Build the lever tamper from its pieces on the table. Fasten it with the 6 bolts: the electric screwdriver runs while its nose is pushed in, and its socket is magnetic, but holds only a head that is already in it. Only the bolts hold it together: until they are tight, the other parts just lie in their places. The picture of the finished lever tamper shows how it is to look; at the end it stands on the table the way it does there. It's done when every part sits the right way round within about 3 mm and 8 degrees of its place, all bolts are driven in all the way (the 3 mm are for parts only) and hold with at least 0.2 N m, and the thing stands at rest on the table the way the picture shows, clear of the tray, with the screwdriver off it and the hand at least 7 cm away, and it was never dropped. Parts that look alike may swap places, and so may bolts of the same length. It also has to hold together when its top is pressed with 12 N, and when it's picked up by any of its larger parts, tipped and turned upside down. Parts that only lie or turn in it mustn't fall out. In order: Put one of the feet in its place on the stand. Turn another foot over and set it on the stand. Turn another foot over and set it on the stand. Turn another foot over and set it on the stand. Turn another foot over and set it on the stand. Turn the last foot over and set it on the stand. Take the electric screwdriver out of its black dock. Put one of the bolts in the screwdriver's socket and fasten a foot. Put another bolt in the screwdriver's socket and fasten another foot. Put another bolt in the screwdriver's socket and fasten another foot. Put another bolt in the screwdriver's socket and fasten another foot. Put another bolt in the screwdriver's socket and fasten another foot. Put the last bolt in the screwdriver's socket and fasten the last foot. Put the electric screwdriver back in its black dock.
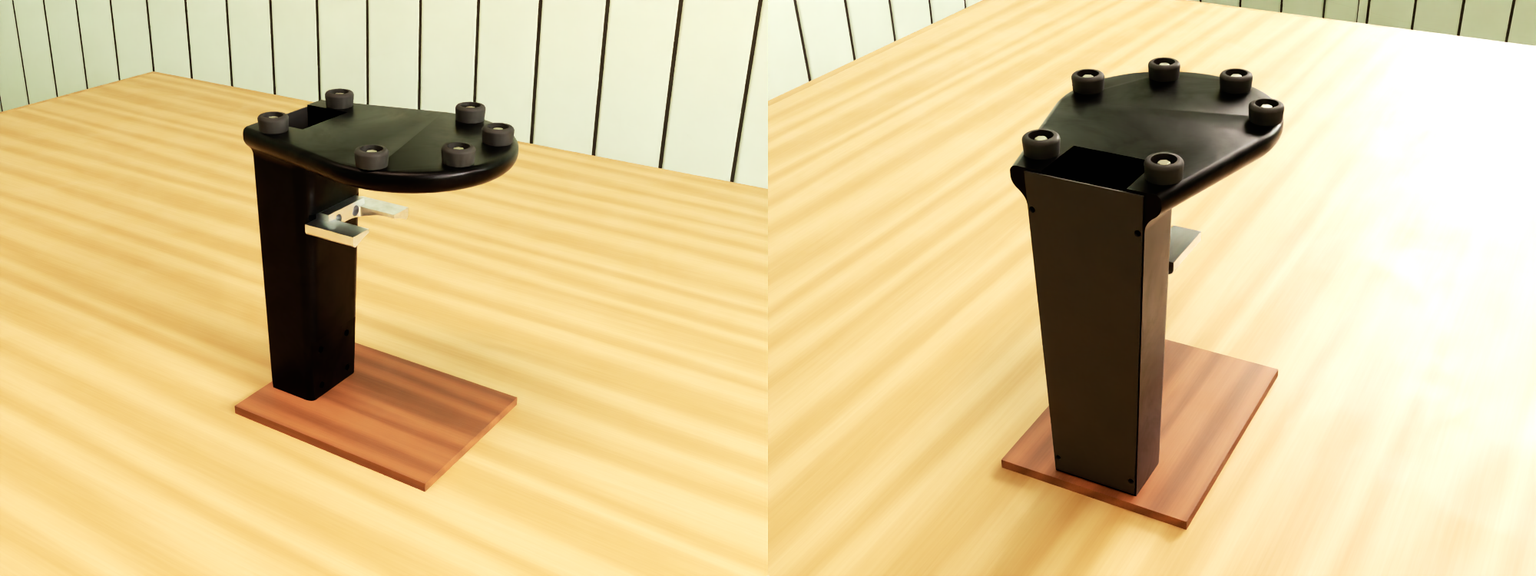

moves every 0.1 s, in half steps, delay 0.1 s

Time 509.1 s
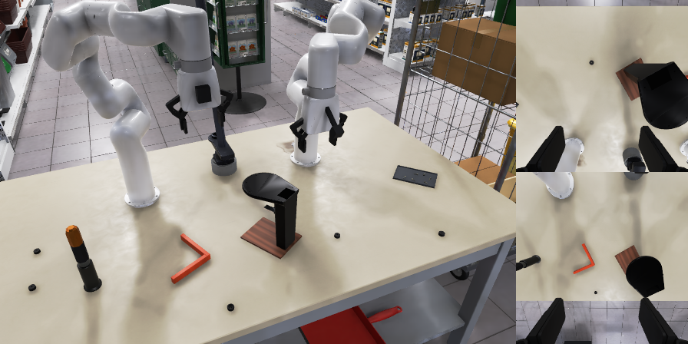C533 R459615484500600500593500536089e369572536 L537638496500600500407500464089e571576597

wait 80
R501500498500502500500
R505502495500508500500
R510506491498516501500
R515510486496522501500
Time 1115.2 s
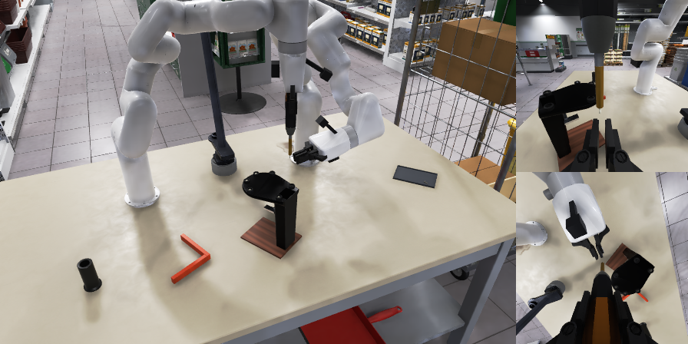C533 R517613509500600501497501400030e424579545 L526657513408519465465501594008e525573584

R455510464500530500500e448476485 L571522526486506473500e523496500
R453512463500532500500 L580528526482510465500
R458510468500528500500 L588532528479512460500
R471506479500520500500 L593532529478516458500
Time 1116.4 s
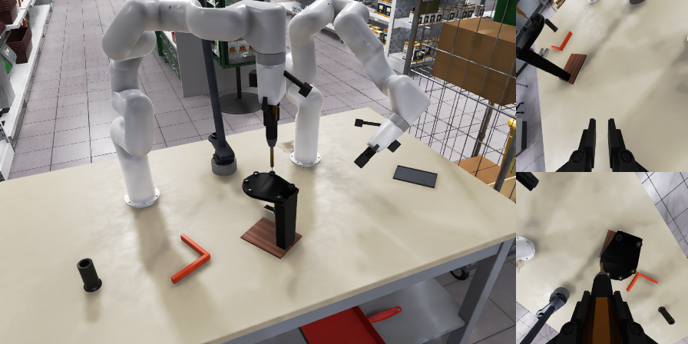C533 R504616498501600500467501406030e409573541 L581675531435572475521548585016e542570586

L592532525491532459500
L598530532491534459500
L592528533494534462500
L591526531496534464500
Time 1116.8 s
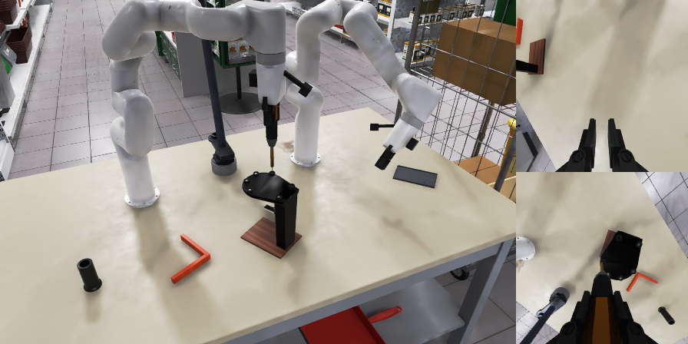C533 R504616498501600500467501406030e409573541 L602681538453587482554544572016e550571590

L594528526498536463500e538506519
L595530528500536463500
L595528528503538464500
L591526531503536466500
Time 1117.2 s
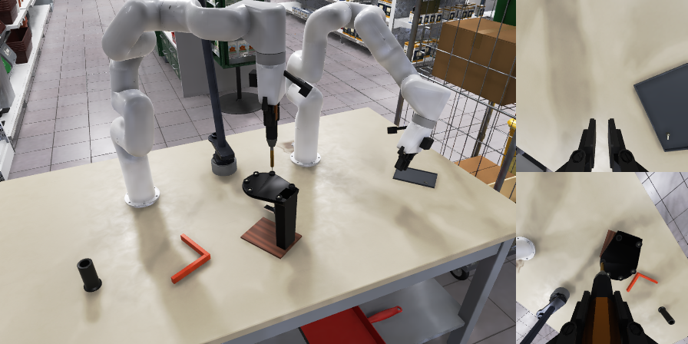C533 R504616498501600500467501406030e409573540 L622688545473596490580528553016e560572595

L583528529504534470500
L574532528507530473500
L559534519507524479500
L538534510505516486500e532514502
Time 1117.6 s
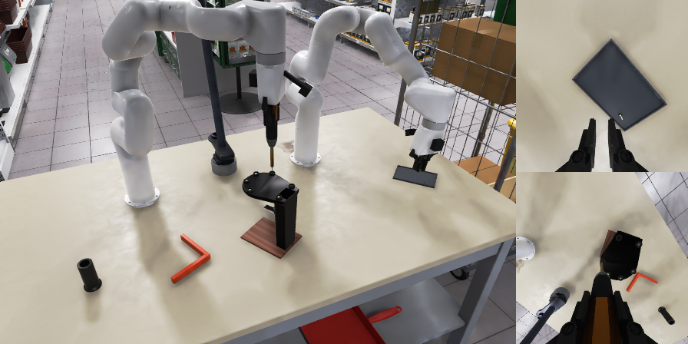C533 R504616498501600500467501406030e409573541 L641694552493600498595507531016e570575600

L522528504502508491500
L508522500
L502514499
L498508499
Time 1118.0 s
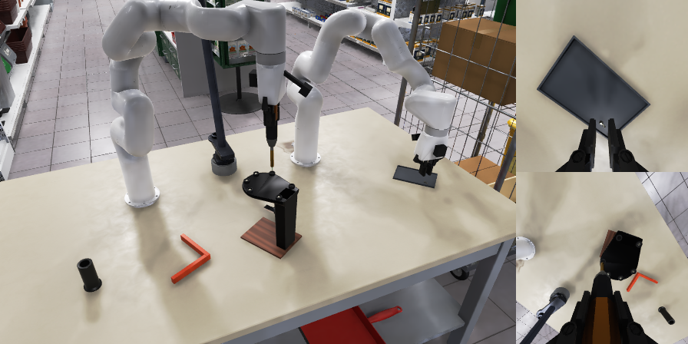C533 R504616498501600500467501406030e409573541 L647700554499600500597501524016e576578601

L498502499
hold
hold
hold
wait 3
